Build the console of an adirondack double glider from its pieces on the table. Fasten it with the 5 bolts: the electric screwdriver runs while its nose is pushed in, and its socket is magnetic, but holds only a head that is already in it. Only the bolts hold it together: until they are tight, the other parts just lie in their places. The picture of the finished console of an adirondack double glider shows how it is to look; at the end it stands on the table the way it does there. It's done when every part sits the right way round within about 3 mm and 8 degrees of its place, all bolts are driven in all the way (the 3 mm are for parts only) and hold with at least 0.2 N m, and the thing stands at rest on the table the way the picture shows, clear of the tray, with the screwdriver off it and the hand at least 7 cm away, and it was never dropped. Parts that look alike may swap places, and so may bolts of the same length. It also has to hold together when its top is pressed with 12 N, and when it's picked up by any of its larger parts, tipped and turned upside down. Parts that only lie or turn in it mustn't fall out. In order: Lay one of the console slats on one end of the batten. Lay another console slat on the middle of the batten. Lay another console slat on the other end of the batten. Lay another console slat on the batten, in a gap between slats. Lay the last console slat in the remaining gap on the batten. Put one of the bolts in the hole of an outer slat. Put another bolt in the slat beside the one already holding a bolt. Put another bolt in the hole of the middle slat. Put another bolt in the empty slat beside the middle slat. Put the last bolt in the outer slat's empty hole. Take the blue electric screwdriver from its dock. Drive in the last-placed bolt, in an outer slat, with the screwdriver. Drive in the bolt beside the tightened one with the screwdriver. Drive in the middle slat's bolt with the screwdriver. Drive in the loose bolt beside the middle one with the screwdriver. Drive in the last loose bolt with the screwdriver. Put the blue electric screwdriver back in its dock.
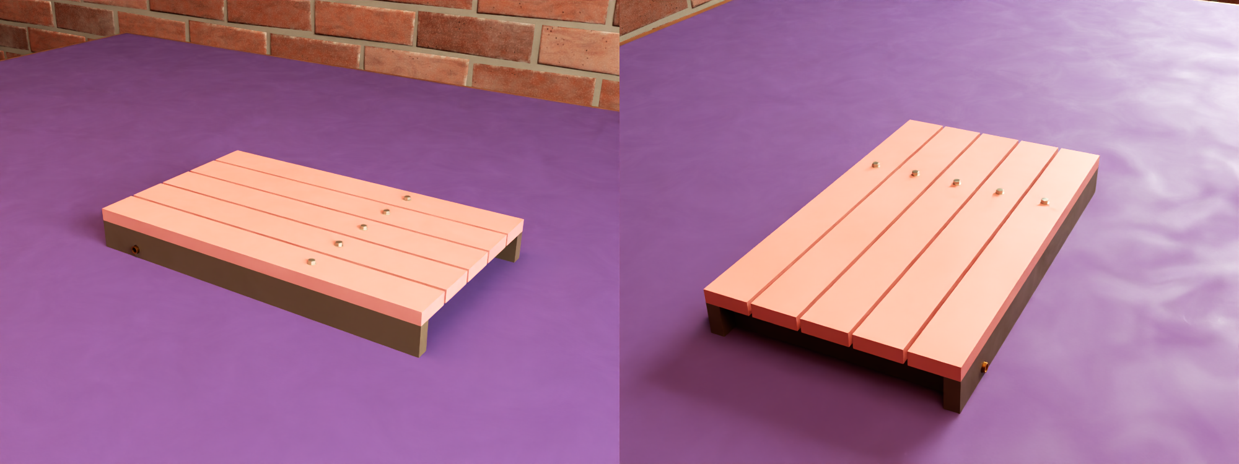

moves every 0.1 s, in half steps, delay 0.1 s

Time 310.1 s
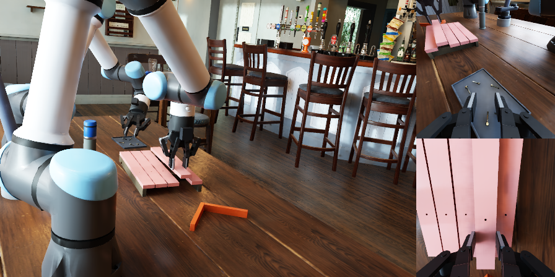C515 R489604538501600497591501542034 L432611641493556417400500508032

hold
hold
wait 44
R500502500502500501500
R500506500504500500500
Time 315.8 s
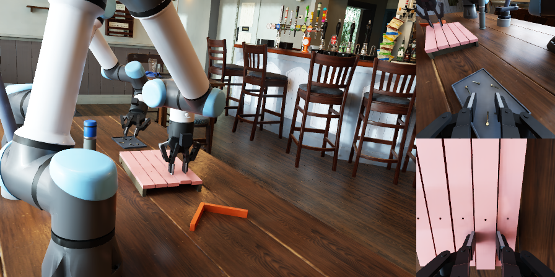C515 R489608538501600499591500542034 L432611641493556417400500508032

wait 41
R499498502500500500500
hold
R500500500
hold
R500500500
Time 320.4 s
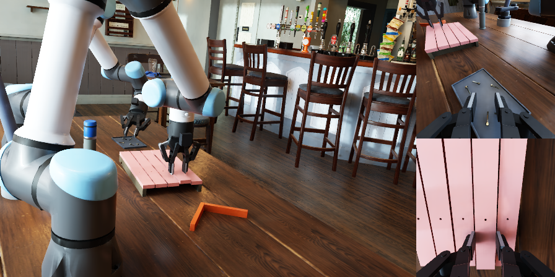C515 R489608538501600499591500542034 L432611641493556417400500508032

hold
hold
hold
R500500500500502500500
hold
R500500500
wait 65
L499500506500502500500
L499500517500506500500
L499500526500508500500
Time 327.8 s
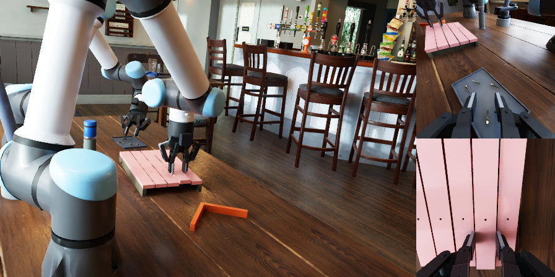C515 R489608538501600499591500542034 L432611642492556418400500510032

L500500524500506500500
L499500522500506500500
L501500518
L501502512500504500500
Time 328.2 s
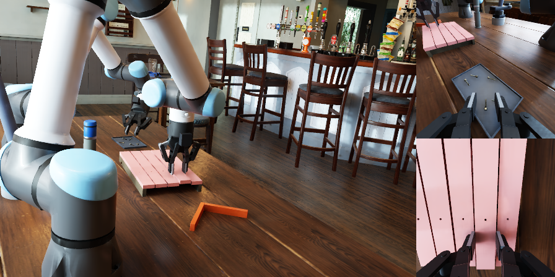C515 R489608538501600499591500542034 L432611648488556418401500514032

hold
L500500500
hold
hold
hold
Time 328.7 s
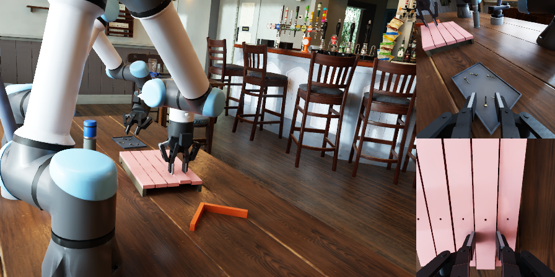C515 R489608538501600499591500542034 L432611648487556418401500516032

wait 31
L500500500500500500481
L500504500
L500510500499502502500
L500512500
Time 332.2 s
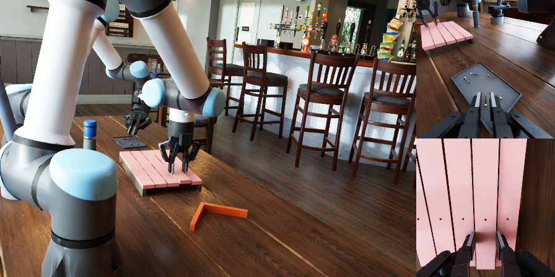C515 R489608538501600499591500542034 L432612648487556418401500516013

L500510500500502500500
L500508500
L500510500
L500510500
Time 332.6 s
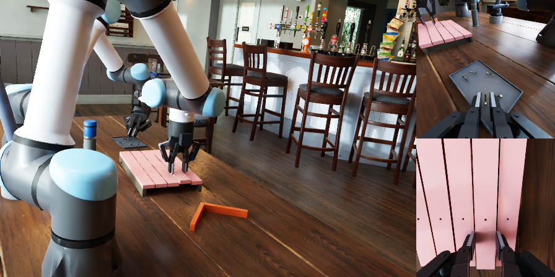C515 R489608538501600499591500542034 L432614648486556418401500517013

L500510500
L500506500
L500500500
hold
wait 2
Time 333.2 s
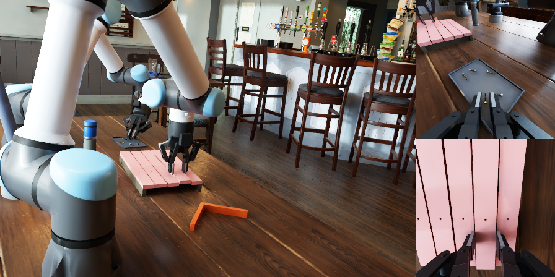C515 R489608538501600499591500542034 L432615648486556418401500517013

hold
hold
L500500500500500500487
hold
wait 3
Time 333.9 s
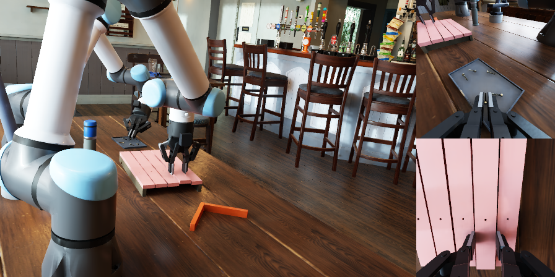C515 R489608538501600499591500542034 L432615648486556418401500517006

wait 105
R500500500500500500514 L501490498
R500500500500500500509 L503466495
L509448486502500496500
L520446465508502488500
R498490499 L532456446513506477500
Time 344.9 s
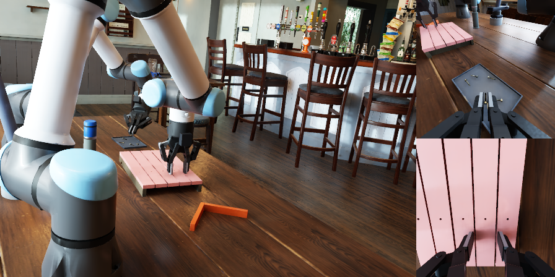C515 R489608538501600499591500542043 L433609647486557419401501517006

R496468498 L538468436517508473500
R490444498 L540478433521506470500
R478424490 L542484429523508469500
R465414481 L542486429522508471500
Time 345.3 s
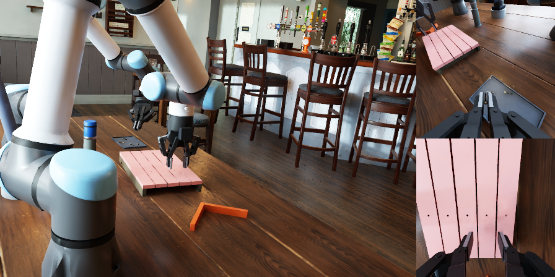C515 R488602538501600499591500542043 L440602634494568427404517523006

R453414474500502500500 L543490427524510472500
R443418471499502502521 L543494425524510472500
R438422467499502502500 L546496424526510472500
R436428466 L545496426526512472500
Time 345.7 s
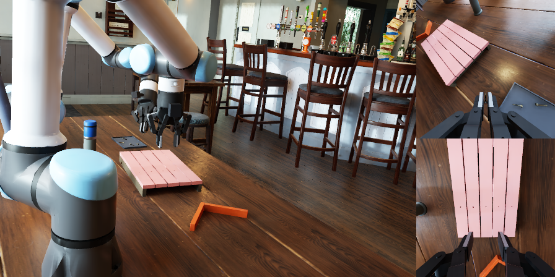C515 R479583533501600500591499541048 L450599618504580440412531535006

R435432465499502502500 L544494428528512473500
R432434462 L544494430527512475500
R429438458 L545496432526514477500
R426440459499502502500 L545494431528514478500
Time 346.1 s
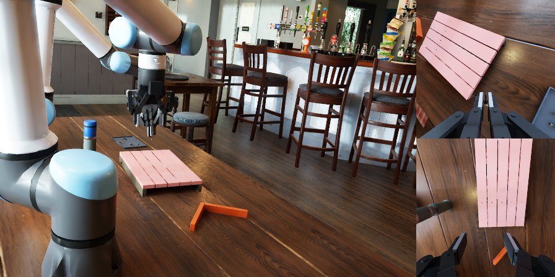C515 R464568525501600500592499540064 L459598602514588455422538551006

R420448459 L544494430530514479500
R416458457499502502500 L544494430530514479500
R415468454 L543496432529516480500
R417476455 L544496430531516481500
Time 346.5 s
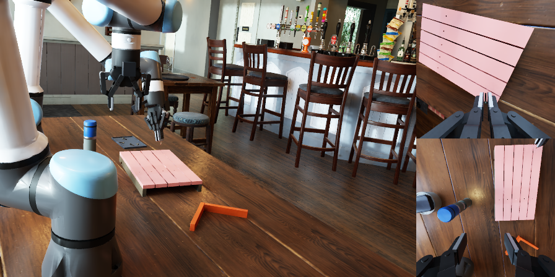C515 R448557516501600500592499538064 L469597587524593473435536567006

R423484458499502502500 L544494428532516484500
R433492464 L544494428531514486500
R444494469 L544494428531516486500
R450494475 L543496427533516487500
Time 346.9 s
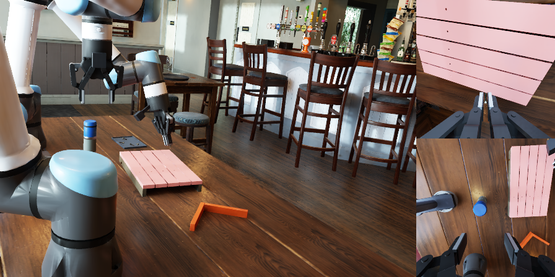C515 R431553507501600500593499537064 L478596572532594491447526581006

R456494480 L542500429534516489500
R467498485499502502500 L539506434531514490500
R476500489 L534514441528512493500
R485502493499500502500 L529520452522508495500
